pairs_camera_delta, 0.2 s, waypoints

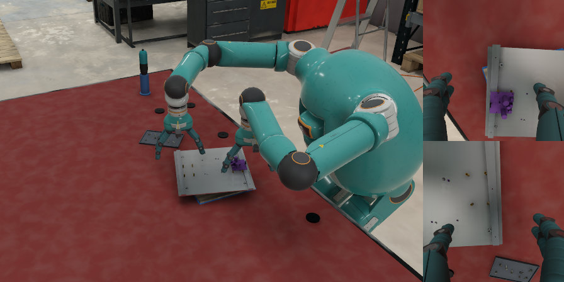R -104 35 1546, 0 84 54, -99 7 -10, 126, tips 0 -74 146, 12 71 147, -12 71 147. L 114 79 1472, -1 84 55, -99 6 -11, 126, tips 0 75 146, 12 -74 147, -12 -73 147. Base. Camera 913, 2 -86 -52

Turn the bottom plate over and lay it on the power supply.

R: position x=+0 y=+0 z=+0 rotation rx=-0.3 ry=-0.3 rz=+0.6 thumb thumb_x=+0 thumb_y=-1 thumb_z=-1 index index_x=+0 index_y=+3 index_z=-1 middle middle_x=+0 middle_y=+3 middle_z=-1 | L: rotation rx=-0.4 ry=-0.2 rz=+0.4 thumb thumb_x=+0 thumb_y=+0 thumb_z=+0 index index_x=+0 index_y=+1 index_z=+0 middle middle_x=+0 middle_y=+0 middle_z=+0 | base forward=-1 left=+0 turn_left=+0.0
